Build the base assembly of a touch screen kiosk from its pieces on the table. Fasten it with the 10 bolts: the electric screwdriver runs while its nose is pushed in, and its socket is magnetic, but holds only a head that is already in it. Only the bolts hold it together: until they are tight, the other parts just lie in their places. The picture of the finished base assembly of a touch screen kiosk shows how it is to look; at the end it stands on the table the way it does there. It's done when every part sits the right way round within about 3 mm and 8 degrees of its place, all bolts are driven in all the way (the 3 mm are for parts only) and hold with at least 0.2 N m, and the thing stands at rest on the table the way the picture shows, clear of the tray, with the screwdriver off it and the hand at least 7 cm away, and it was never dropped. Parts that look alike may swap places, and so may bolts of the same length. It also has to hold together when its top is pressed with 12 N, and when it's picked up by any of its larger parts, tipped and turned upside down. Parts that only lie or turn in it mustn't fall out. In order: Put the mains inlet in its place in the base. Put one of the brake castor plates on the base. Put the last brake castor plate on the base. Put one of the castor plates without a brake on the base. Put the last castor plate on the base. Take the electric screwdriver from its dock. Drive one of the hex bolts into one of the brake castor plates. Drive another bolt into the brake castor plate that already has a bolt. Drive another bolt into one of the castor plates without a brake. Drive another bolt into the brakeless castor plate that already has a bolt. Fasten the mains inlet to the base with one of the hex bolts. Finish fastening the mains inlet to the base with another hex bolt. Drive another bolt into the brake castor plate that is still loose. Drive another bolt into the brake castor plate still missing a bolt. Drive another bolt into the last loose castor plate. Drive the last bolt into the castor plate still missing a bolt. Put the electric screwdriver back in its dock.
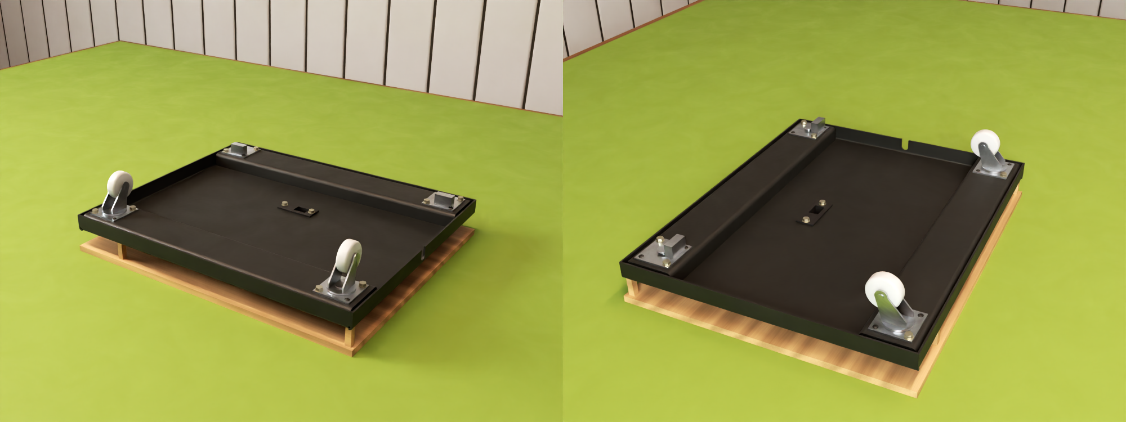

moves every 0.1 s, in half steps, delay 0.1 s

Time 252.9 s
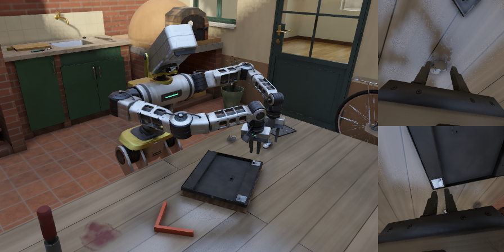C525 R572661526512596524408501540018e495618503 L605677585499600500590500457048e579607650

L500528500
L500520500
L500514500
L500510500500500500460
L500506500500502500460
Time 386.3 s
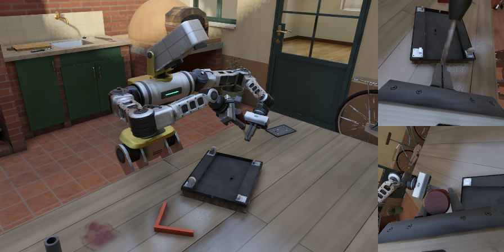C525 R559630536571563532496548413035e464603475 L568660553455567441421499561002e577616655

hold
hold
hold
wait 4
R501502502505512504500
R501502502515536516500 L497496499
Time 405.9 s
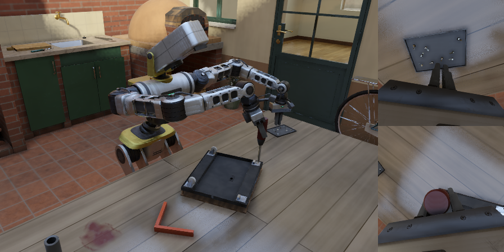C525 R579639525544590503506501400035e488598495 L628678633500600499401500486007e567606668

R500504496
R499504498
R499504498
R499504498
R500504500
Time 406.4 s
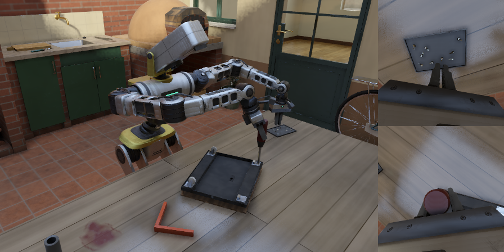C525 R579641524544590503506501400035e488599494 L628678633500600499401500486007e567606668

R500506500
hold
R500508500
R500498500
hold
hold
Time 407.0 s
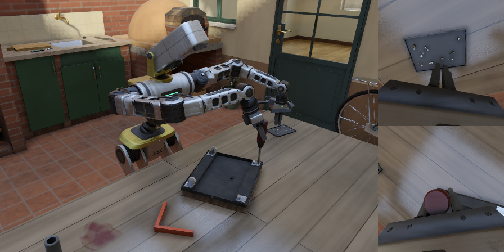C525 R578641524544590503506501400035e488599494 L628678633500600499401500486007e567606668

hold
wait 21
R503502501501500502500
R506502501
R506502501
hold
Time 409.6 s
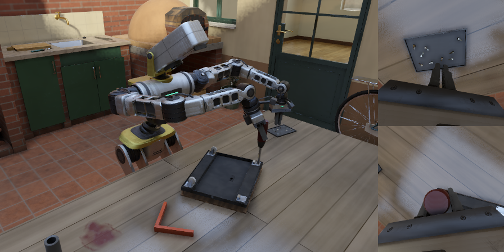C525 R579641524543590503506501400035e489599495 L628678633500600499401500486007e567606668

R503502498
R504502500
R502502503
hold
R498502504
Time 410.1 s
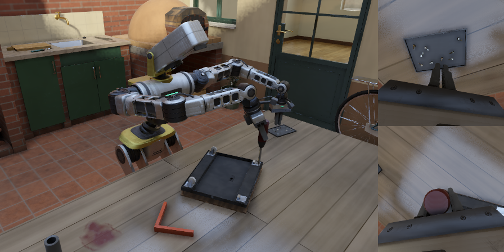C525 R579641524543590503505500400035e489599496 L628678633500600499401500486007e567606668

R497502502
R496502500
hold
R498504497
R500504496
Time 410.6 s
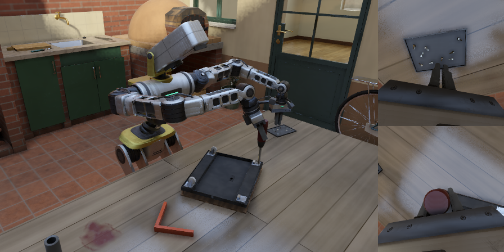C525 R579641524544590503506500400035e489599495 L628678633500600499401500486007e567606668

R501504494499500503500
R502504496
R503504498
hold
R500504500
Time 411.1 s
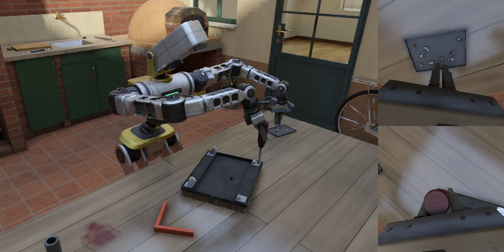C525 R579641524543590504506501400035e489599495 L628678633500600499401500486007e567606668

hold
hold
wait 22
R500500500
hold
R499502498
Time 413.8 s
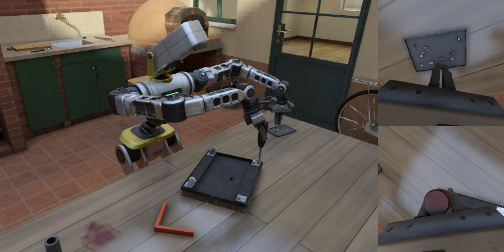C525 R579641524543590503506501400035e489599495 L628678633500600499401500486007e567606668

R500502496
R500502493
R498502494
hold
R497502499
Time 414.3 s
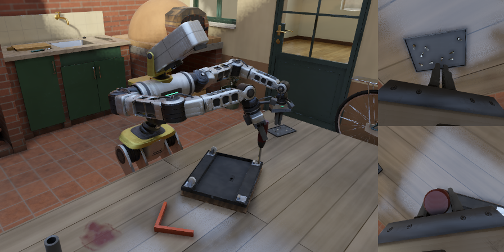C525 R579641523544590504506501400035e489599495 L628678633500600499401500486007e567606668

R497504502
R496504505
R499504506
R503504505
R505504504
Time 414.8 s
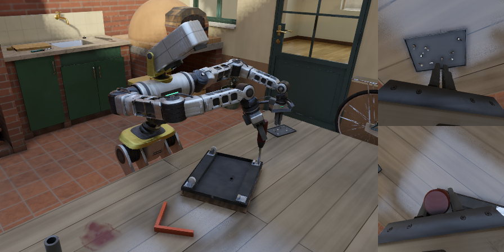C525 R579641524544590502506500400035e488599495 L628678633500600499401500486007e567606668

R504504502
R504502500
R503502498
R502502496
R501504497
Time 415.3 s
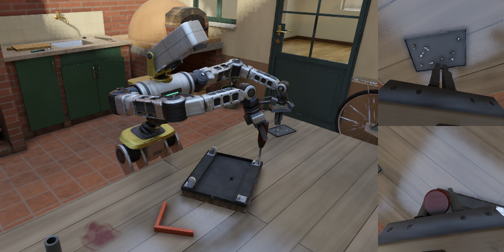C525 R579641524543590503506501400035e489599496 L628678633500600499401500486007e567606668

R498504501
hold
hold
R500504500
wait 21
R501502502
R501500502
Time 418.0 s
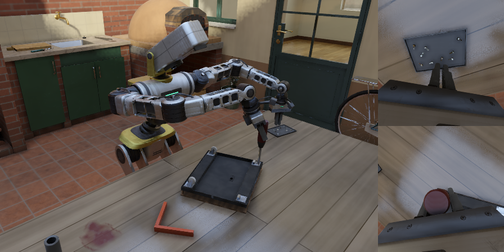C525 R579641524543590503506500400035e489599495 L628678633500600499401500486007e567606668

hold
hold
R502502499
hold
R503502501
R504502502
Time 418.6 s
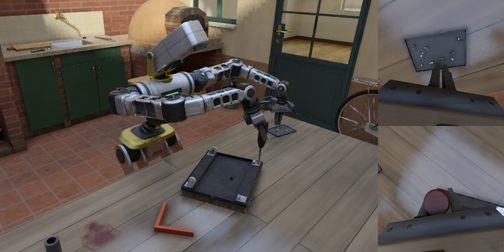C525 R579641524543590503506501400035e489599495 L628678633500600499401500486007e567606668

R502502503
R500502504
R498502504
R498502501
R497502499
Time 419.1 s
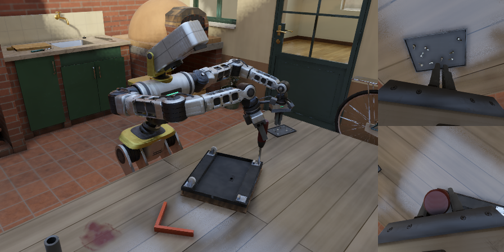C525 R579641524543590502506500400035e489599496 L628678633500600499401500486007e567606668

R499502498
R499502498
R501502497
R501504497
R502504499
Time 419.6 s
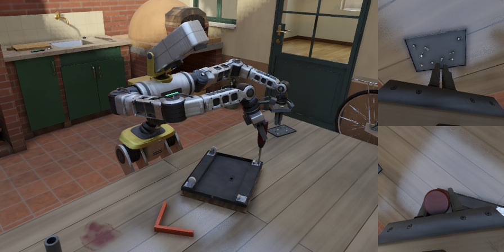C525 R579641524544590503506501400035e489599495 L628678633500600499401500486007e567606668

hold
R501506502
hold
hold
hold
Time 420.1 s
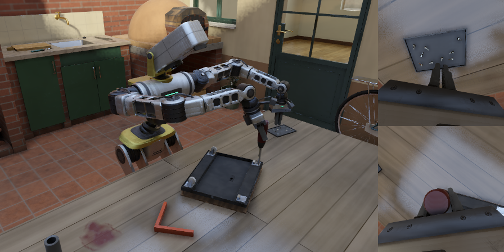C525 R579641524543590503506501400035e489599495 L628678633500600499401500486007e567606668

hold
hold
hold
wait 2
R502502499
R500498500
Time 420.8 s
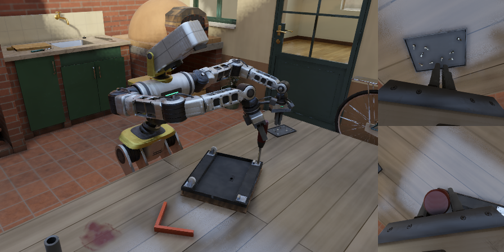C525 R579641524543590503506501400035e489599495 L628678633500600499401500486007e567606668

R500492500
R499486503
R500482507
R500486512
R499492510
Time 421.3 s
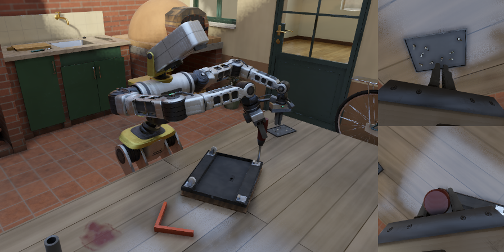C525 R579639525543590503506500400035e489598496 L628678633500600499401500486007e567606668

hold
hold
hold
hold
R500498500
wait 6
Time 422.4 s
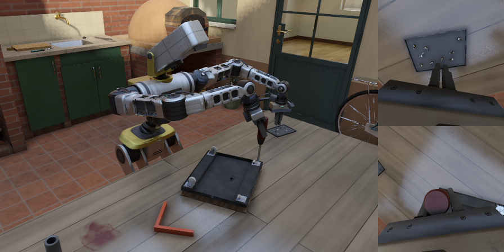C525 R579639526543590503506500400035e489598496 L628678633500600499401500486007e567606668

hold
hold
hold
hold
hold
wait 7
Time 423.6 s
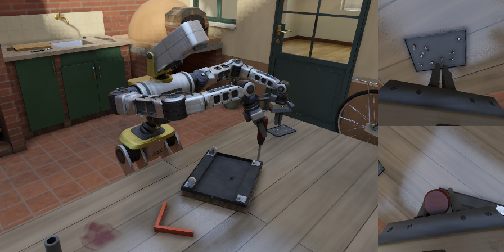C525 R579639526543590503506500400035e489598496 L628678633500600499401500486007e567606668

hold
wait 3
R500498500
R502500496
R502502492
R501504490501500497500
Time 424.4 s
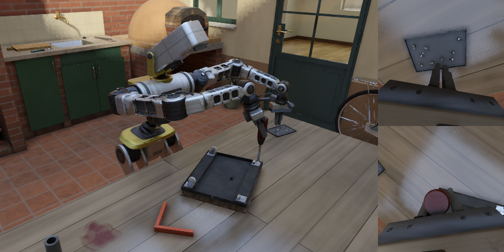C525 R579639525543590503506500400035e489598496 L628678633500600499401500486007e567606668

R501504490
R500504496
R500502500
R500504500
R500504500
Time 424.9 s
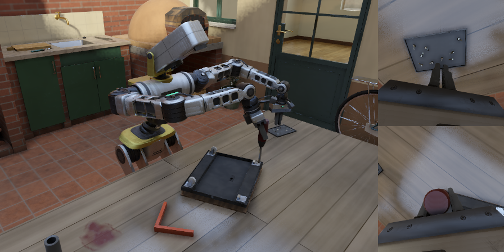C525 R579640524544590503506501400035e489599495 L628678633500600499401500486007e567606668

R500504500
R500502500
R500504500
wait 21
R500502500
R499500498
R497500499
R496500498
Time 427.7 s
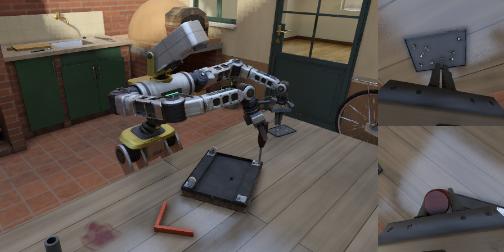C525 R579641524544590503506501400035e489599495 L628678633500600499401500486007e567606668

hold
R496500498
hold
R498496497
R501496497
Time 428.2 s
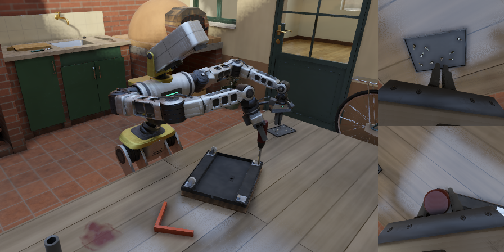C525 R579641523544590503506501400035e488599494 L628678633500600499401500486007e567606668

R503498498
R506498501498500501500
R502498503
R500498504
R498498504
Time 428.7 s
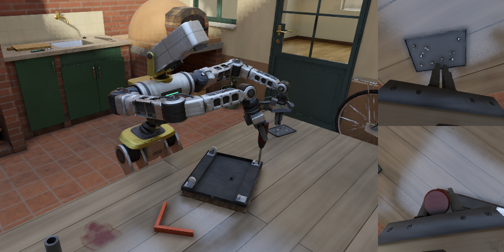C525 R579641523543590503506501400035e489599495 L628678633500600499401500486007e567606668

R498498504
R497498502
R496498500
R496498498
hold
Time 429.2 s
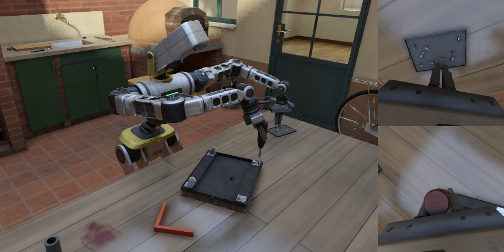C525 R579641524544590503506500400035e488599495 L628678633500600499401500486007e567606668

R499500498
R502502499501500502500
hold
hold
hold
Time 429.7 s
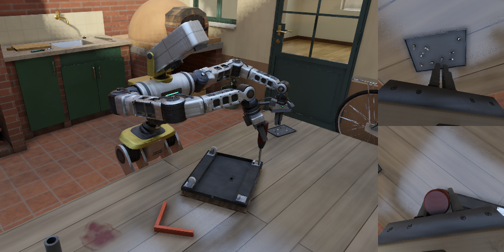C525 R579642523544590503506501400035e489600495 L628678633500600499401500486007e567606668

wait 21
L500504500
R498502501 L500512500500498500500
R497506499 L498520501500496500500
R499510498 L497526499500496500500
R499512498 L499524498
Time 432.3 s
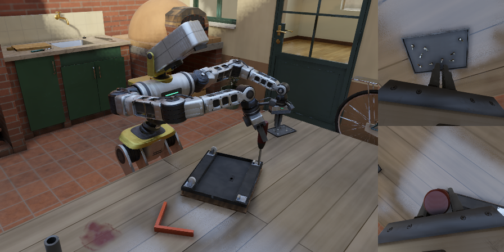C525 R579642523544590503506501400035e488600495 L628681633500600499401500484007e568607667

R500516500 L501518497500498500500
R500514500 L502510499
L500506500
L500504500500500500503
L500502500500500500503
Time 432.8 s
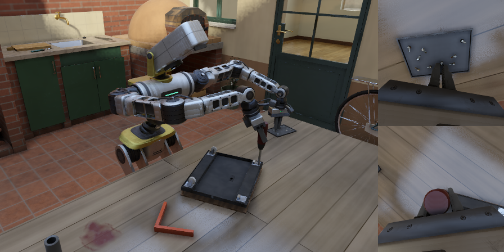C525 R579643523544590503506501400035e488601494 L628685633500600499402500483007e568608667

R498510501
L502500499500500500497
R500512500 L502502496
R500512500 L503502493
hold
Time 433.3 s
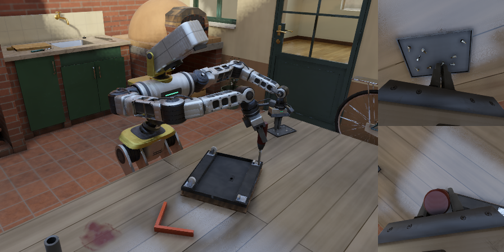C525 R579644523544590503506501400035e488601494 L628685633500600500402500482004e568608667

L503502493
L503500493
R499512498 L501500494
L501500497500500500495
hold
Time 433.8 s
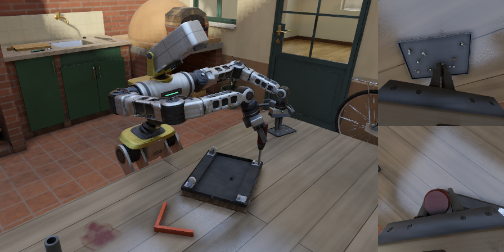C525 R579644523544589503506501400035e488601494 L629685632500600499402500483004e569608666

hold
hold
hold
hold
R498512501
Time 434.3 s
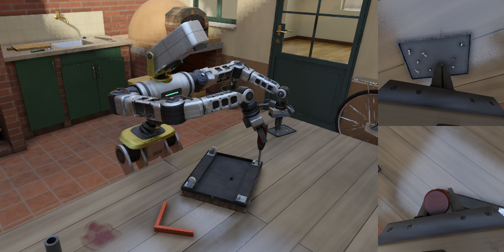C525 R579644523545589504506501400035e488601494 L629685631500600499402500483002e569608666

hold
hold
R500512500
hold
hold
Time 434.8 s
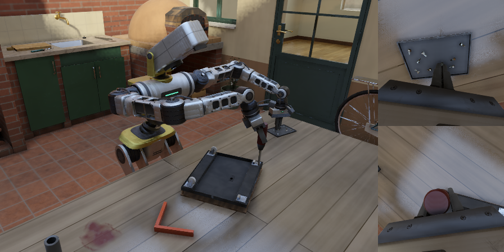C525 R579644523545589503506501400035e488601494 L629685631500600499402500483002e569608666

hold
R500512500
hold
hold
hold
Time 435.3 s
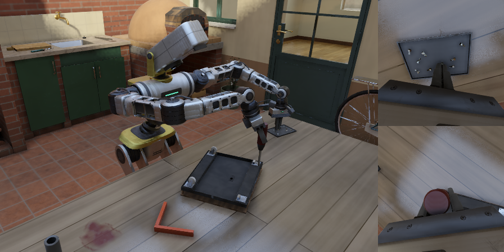C525 R579644523544590503506501400035e488601494 L629685631500600499402500483002e569608666

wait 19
R500508500 L502494499
R497502499 L499482498
R497492499 L488472484495506503500
R497480499 L471468459487514509500
R494456502501500502500 L455472436480520513500
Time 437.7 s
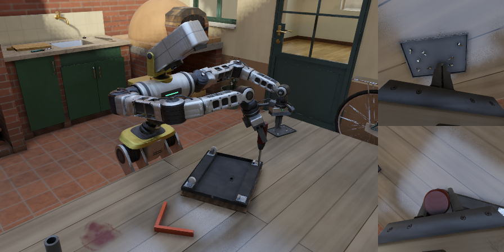C525 R579643523545589503506501400035e488600494 L628682630499600498401499484002e568607667

R490426506503502498500 L441480423475524516500
R476436518517508486500 L439486423473524517500
R455468534535514473500 L444486424472524516500
R437490543546518468500 L447484425471524514500
R433494548549516469500 L443484422470524512500
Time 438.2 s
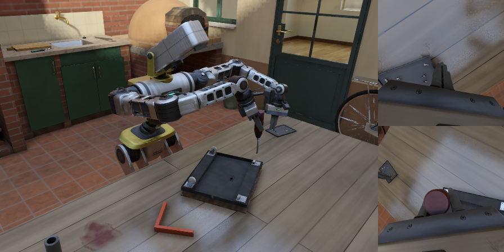C525 R573631527553584512501514401035e481598488 L614676611483596478401484507002e568607667

R439494546545514474500 L439484420467524512500
R452494533536510482500 L435484418466522510500
R471496521524504489500 L435484418466522510500
R488498510511502495500 L437484420463522509500
R497498502503500498500 L438484421463522509500
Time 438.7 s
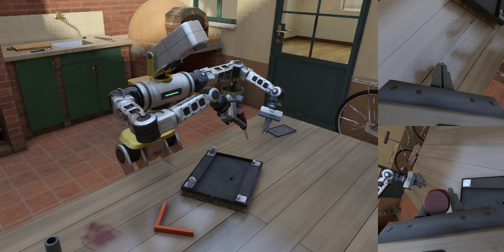C525 R559630537571563531496548412035e466609475 L597671589467584456408481534002e569608666

L437482420462520508500
L437478417461518506500
L438480418462518503500
L441482424463516502500
L449486435471512502500
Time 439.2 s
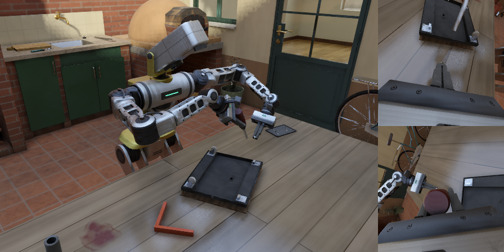C525 R559630537572562532497549413035e465609475 L580666567452562438417492555002e572613662

L460490449481506503500
L474494467491502501500
L485496481
hold
hold
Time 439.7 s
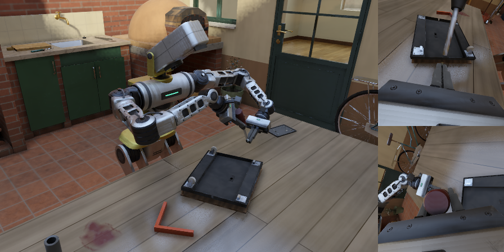C525 R559630537572562532497549413035e465609475 L571664555448551432421500561002e575617658

hold
hold
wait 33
L497494499
L493488497
L492486495
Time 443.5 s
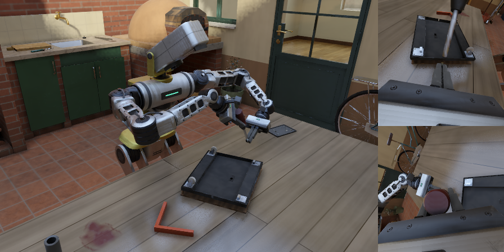C525 R559630537572562532497549413035e465609475 L570664555448552432421500561002e575617658

L494488494
L497490495
L498490497
L498492497
L498496497
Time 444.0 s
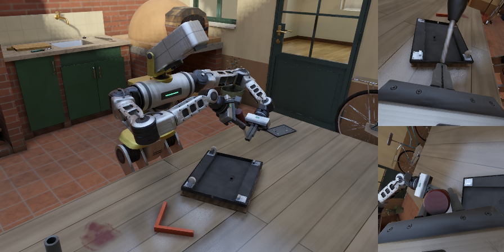C525 R559630537572562532497549413035e465609475 L569660554448552432421500561002e575617658

L497498495498502501500
L497500495
L498502497
L498502497500500500500
L496500498510500494500
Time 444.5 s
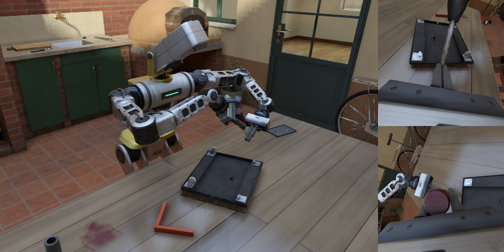C525 R559630537572562532497549413035e465609475 L569660553447551432421500561002e575617657

L497498499521500484500
L498494501525500479500e509490487
L501492502525500479500
R502500503 L501494502517500486500
hold
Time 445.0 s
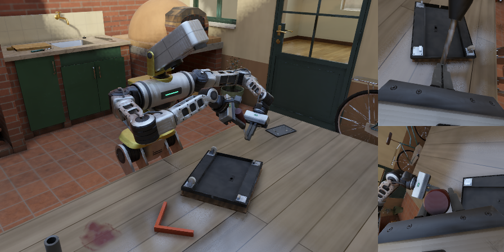C525 R559630537571562532497548413035e465609475 L569660553457571444421500561002e577616655

L499496498
hold
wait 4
R501502502505510504500
R500504500515534516500 L498494497
R501504497524556530500
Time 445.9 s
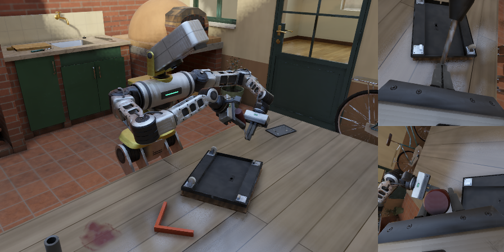C525 R559630537572563531493550413035e465608475 L569660553457572445421500561002e577616654

R500506496529572538500 L497494499
R497506495534580542500
R496506493535584544500
R495506496533580543500
R496504498525568536500
